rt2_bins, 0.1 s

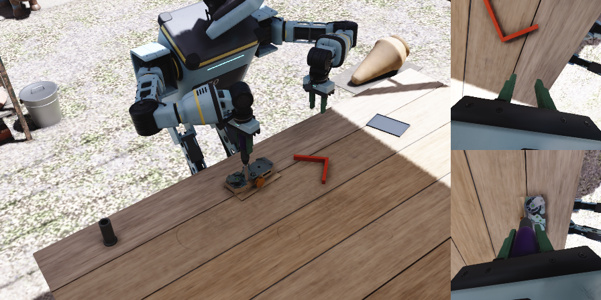R 508 -166 199, -1 0 -100, -99 -17 1, 36. L 473 198 182, 0 0 -100, -99 -16 0, 39. Base. Camera 1668 -934 1288, -68 40 -62, 56 82 -8

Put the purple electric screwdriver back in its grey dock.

0 126 119 136 128 128 128 194 128 128 128 128 128 128 164 128 128 128
